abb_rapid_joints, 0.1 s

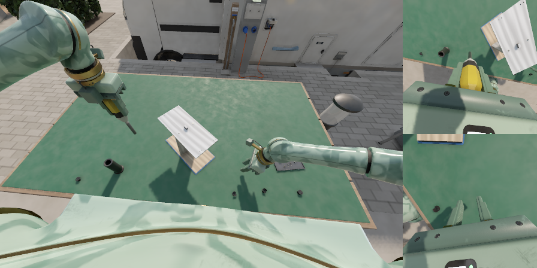R joints 62 50 -105 103 82 -46 1, 353 -178 53, 0 37 -93, 92 -36 -14, 31. L joints 78 65 -64 124 137 -129 104, 378 296 363, 2 0 -100, 1 -100 0, 33. Torso joints 413. Base. Head 5 57. Camera 112 7 677, 54 5 -84, 9 -100 0
T_ROB_R: MoveAbsJ [62.0,49.6,-104.9,102.8,82.4,-46.3,1.3], vmax, fine, tool0;
T_ROB_R: g_MoveTo 31.0;
T_ROB_L: MoveAbsJ [78.2,65.3,-63.9,123.5,136.9,-129.1,103.8], vmax, fine, tool0;
T_ROB_L: g_MoveTo 32.8;
Set_torso [413.3];
Set_base [0.0,0.0,0.0];
Set_head [5.4,56.8];

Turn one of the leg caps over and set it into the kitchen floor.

T_ROB_R: MoveAbsJ [62.3,56.3,-105.7,106.4,81.0,-49.1,7.6], vmax, fine, tool0;
T_ROB_L: MoveAbsJ [73.1,75.2,-60.6,125.9,134.3,-124.6,93.7], vmax, fine, tool0;
T_ROB_L: g_MoveTo 0.0;
